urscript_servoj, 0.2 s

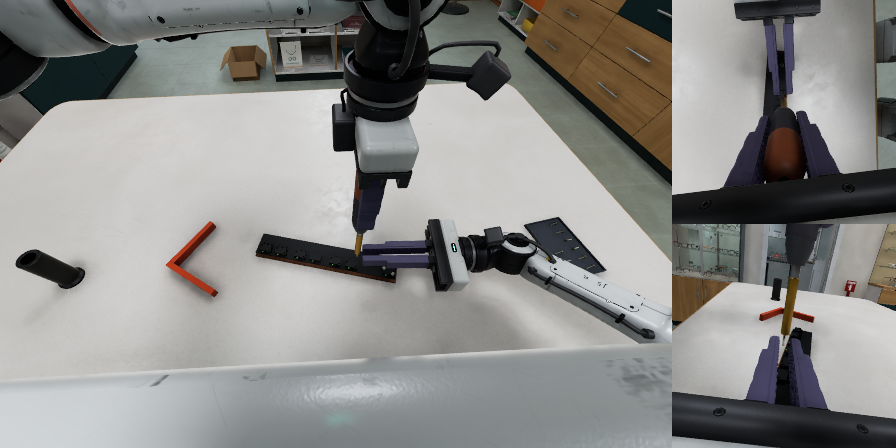R joints 11 55 -44 102 -35 49 -107, 362 -78 81, 9 99 -10, 100 -9 0, 13. L joints 104 4 -87 95 -76 92 1, 363 -57 223, 0 0 -100, -100 0 0, 32. Torso joints 325. Base. Camera 141 -4 522, 56 -3 -83, -5 -100 0
servoj([0.1906, 0.9628, -0.7603, 1.7869, -0.6129, 0.8592, -1.8669]) # right
rq_move(230) # right
servoj([1.8118, 0.0728, -1.5259, 1.6558, -1.3220, 1.6101, 0.0196]) # left
rq_move(191) # left
set_torso([0.325])
set_base([0.000, 0.000, 0.0000])

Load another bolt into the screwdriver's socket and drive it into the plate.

servoj([0.1622, 1.0249, -0.7233, 1.7862, -0.5859, 0.8979, -1.8899]) # right
servoj([1.8100, 0.0733, -1.5278, 1.6576, -1.3246, 1.6080, 0.0203]) # left
rq_move(211) # left
set_base([0.000, 0.000, 0.0001])
